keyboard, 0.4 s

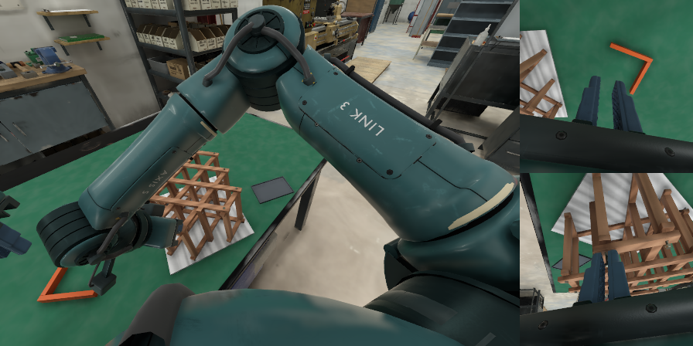R -193 386 231, 11 84 54, -98 2 18, 6. L -412 307 145, 0 100 1, -97 0 -23, 16. Base. Head -23 43. Camera 579, 0 69 73, 100 0 0

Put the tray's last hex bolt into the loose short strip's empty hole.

R> f4 x6
